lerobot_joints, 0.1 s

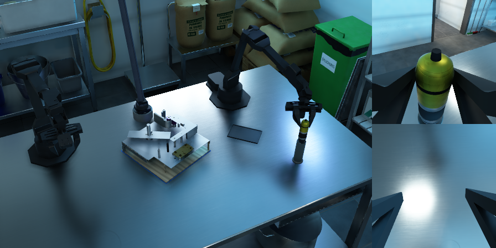R joints 10 -17 113 0 85 10, 323 -425 200, 0 0 -100, 1 100 0, 66. L joints -19 15 102 87 46 72, 603 505 199, 81 -48 -35, -51 -86 0, 35. Camera 1635 -504 1308, -71 32 -63, 42 91 -1
{"right_j1.pos": 9.7, "right_j2.pos": -17.0, "right_j3.pos": 112.6, "right_j4.pos": 0.1, "right_j5.pos": 84.7, "right_j6.pos": 9.9, "right_grip.pos": 100, "left_j1.pos": -19.3, "left_j2.pos": 14.6, "left_j3.pos": 101.9, "left_j4.pos": 86.8, "left_j5.pos": 46.2, "left_j6.pos": 72.4, "left_grip.pos": 52}

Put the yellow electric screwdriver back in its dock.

{"right_j1.pos": 9.7, "right_j2.pos": -17.0, "right_j3.pos": 112.6, "right_j4.pos": 0.1, "right_j5.pos": 84.7, "right_j6.pos": 9.9, "right_grip.pos": 100, "left_j1.pos": -19.4, "left_j2.pos": 14.6, "left_j3.pos": 101.9, "left_j4.pos": 86.9, "left_j5.pos": 46.2, "left_j6.pos": 72.4, "left_grip.pos": 45}
